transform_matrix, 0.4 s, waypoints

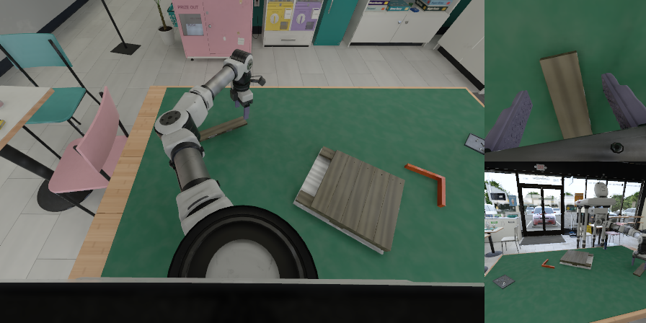R 882 8 82, 0 0 -100, -89 -46 0, 75. Base. Camera 239 1 670, 53 0 -85, 1 -100 0
matrix: 0.463 -0.886 0.001 0.882 -0.886 -0.463 0.000 0.008 0.000 -0.001 -1.000 0.082; gripper: 0.075
base: 0.000 0.000 0.000

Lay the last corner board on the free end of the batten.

matrix: 0.455 -0.890 0.001 0.886 -0.890 -0.455 0.000 0.013 0.000 -0.001 -1.000 0.050; gripper: 0.072
